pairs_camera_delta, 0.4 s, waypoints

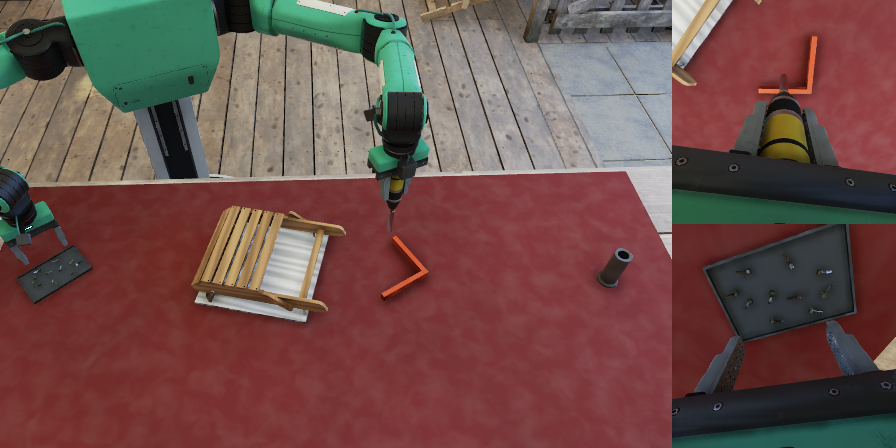R -696 60 1341, -1 63 78, -80 46 -38, 82. L 121 -70 1174, 0 63 77, 92 -31 26, 34. Base. Camera 1136, 1 -64 -77

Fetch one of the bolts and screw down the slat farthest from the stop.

R: position x=+27 y=-1 z=+12 rotation rx=-0.4 ry=+17.8 rz=+21.9 grip=-66 | L: position x=+0 y=-1 z=-1 grip=-34 | base forward=+0 left=+0 turn_left=+0.0
